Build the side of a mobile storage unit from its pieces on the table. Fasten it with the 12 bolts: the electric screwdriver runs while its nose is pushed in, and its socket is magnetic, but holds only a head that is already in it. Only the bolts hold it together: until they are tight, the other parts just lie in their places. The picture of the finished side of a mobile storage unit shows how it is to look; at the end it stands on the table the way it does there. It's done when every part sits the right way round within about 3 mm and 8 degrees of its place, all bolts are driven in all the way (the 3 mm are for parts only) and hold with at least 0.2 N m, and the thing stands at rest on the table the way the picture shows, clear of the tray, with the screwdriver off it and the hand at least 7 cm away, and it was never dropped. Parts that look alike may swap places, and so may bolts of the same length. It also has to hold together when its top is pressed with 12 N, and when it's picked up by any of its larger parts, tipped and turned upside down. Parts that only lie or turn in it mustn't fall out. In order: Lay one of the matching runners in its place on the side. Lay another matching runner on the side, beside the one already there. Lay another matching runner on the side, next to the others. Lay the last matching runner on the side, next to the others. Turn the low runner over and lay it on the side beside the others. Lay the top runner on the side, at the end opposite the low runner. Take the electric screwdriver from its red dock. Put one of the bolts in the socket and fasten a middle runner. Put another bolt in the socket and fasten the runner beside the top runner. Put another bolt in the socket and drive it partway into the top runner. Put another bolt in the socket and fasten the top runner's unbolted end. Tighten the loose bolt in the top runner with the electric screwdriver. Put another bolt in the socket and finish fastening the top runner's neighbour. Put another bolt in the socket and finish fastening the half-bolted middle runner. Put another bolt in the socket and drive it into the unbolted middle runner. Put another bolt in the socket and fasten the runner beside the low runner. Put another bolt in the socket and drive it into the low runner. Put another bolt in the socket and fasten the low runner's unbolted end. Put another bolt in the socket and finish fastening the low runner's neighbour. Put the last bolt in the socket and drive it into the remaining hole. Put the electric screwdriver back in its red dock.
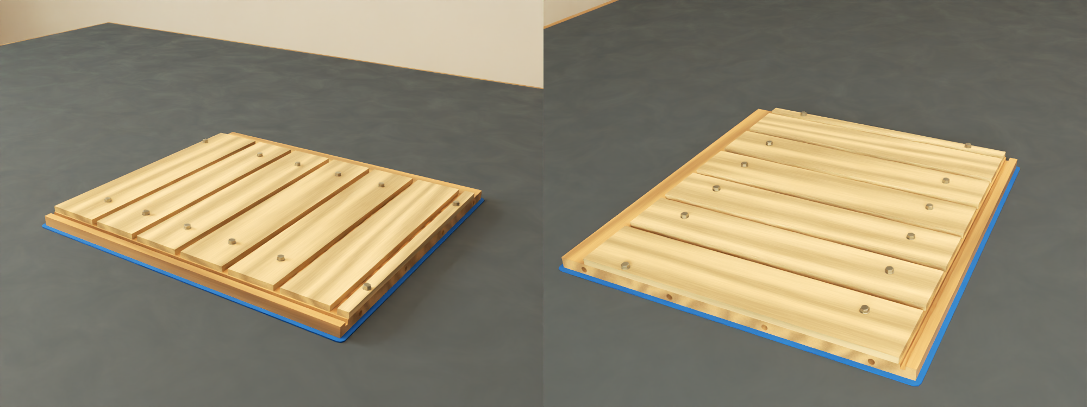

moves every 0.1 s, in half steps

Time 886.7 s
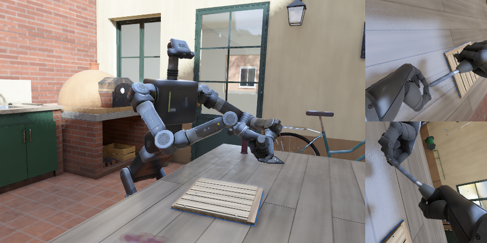C508 R590580535518586453598485511000t535563603i520536570m506535570r491530566l479529565e485568556 L593589574412538472453430554000t518461606i519449607m507455563r490457556l478458551e604557679

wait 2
Rm499508488
R497496504
R497500508
R498504510i501510485
R499504512
R499504512
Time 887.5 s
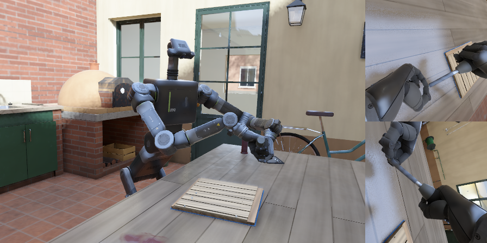C508 R590581536518586453598485511000t535563603i520536570m505535570r491530566l479529565e485569557 L593589575412538472453430554000t517461606i519449608m507455563r490457556l478458551e604557679

R498504510
R500502509m500508488
R498502510
hold
R498500510
